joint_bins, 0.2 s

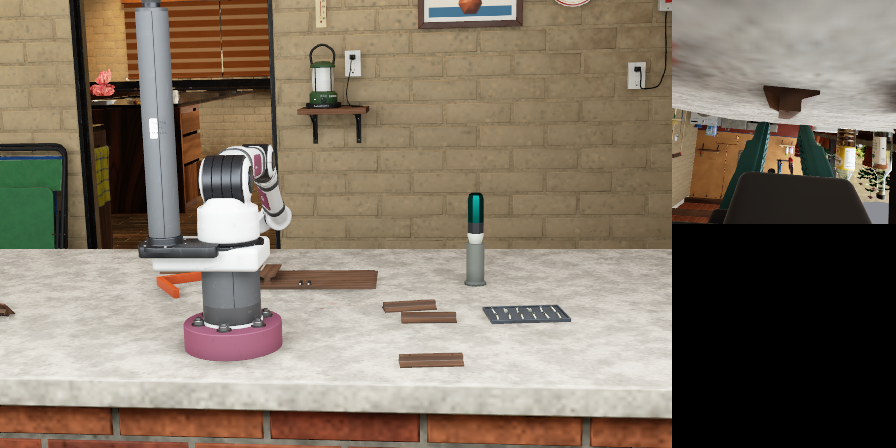R joints -2 85 44 46 87 29, 541 236 34, 0 91 -42, -100 0 0, 26. Camera -1460 -347 487, 98 11 -18, 11 -99 -2

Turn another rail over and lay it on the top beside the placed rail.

128 131 125 128 128 128 84
